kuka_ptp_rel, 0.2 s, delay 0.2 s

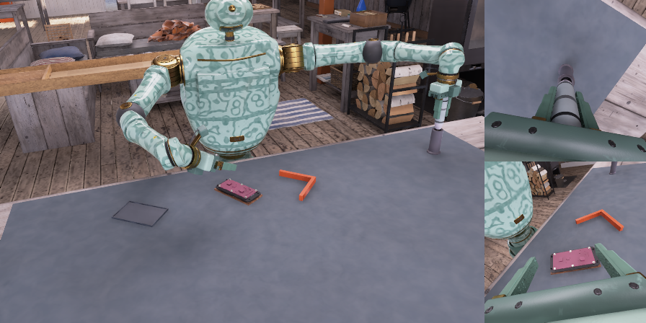R joints 90 30 -78 60 -85 121 -139, 540 -122 904, -54 68 -50, 78 63 1, 100. L joints 123 82 -106 54 -127 114 132, 422 709 915, 1 0 -100, -30 95 0, 31. Torso joints 210. Base. Camera 1671 -249 1503, -87 15 -47, 20 98 -5

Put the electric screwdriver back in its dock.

L: PTP_REL {A1 -1.02, A2 -0.07, A3 0.07, A4 -0.11, A5 1.06, A6 -1.18, A7 0.59}
L: GRIP(21.4)
